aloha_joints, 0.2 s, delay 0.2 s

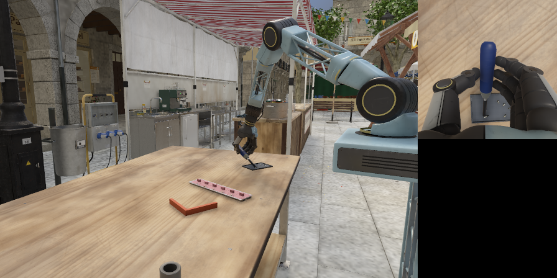R joints 22 54 -20 90 49 20 49, 757 -487 836, 33 -22 -92, -55 -84 1, 25, tips 0 -26 175, 30 23 178, 0 23 178, -30 22 178. Torso joints 514. Base. Camera 82 1012 1177, 51 -84 -16, -86 -52 0
[0.378, 0.944, -0.349, 1.566, 0.852, 0.346, 0.854, 0.17, 0.000, -0.026, 0.175, 0.030, 0.023, 0.178, 0.000, 0.023, 0.178, -0.030, 0.022, 0.178, 0.514, 0.000, 0.000, 0.000]

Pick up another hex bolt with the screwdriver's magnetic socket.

[0.385, 0.925, -0.331, 1.603, 0.859, 0.322, 0.834, 0.07, 0.000, -0.002, 0.166, 0.030, 0.009, 0.174, 0.000, 0.009, 0.173, -0.030, 0.009, 0.173, 0.514, 0.000, 0.000, 0.000]
